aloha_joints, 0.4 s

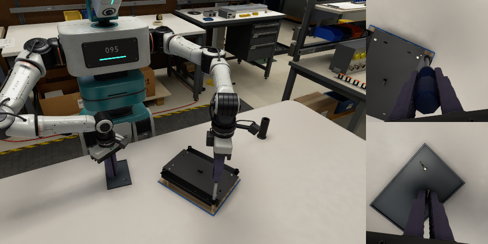R joints 67 31 -103 117 -119 78 63, 315 -95 15, 0 0 -100, 47 -88 0, 8. L joints 89 18 -90 46 -90 89 -92, 625 196 188, 0 0 -100, 87 -50 0, 29. Torso joints 391. Base. Camera 1091 -165 782, -74 37 -57, 43 90 2
[1.556, 0.319, -1.576, 0.806, -1.574, 1.550, -1.606, 0.22, 1.176, 0.547, -1.794, 2.037, -2.077, 1.355, 1.097, 0.06, 0.391, 0.000, 0.000, 0.000]

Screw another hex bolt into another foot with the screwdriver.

[1.543, 0.326, -1.578, 0.819, -1.576, 1.538, -1.600, 0.00, 1.174, 0.546, -1.796, 2.032, -2.079, 1.352, 1.095, 0.00, 0.391, 0.000, 0.000, 0.000]
